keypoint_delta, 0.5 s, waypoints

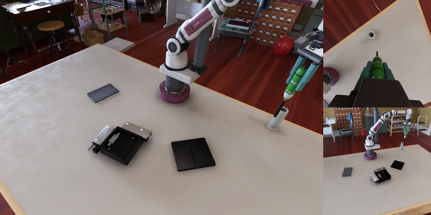R 453 362 510, -1 100 -1, 26 -1 -96, 31. Camera 652, 1 68 73, 100 -1 0

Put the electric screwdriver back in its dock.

R567496556506500470500501534
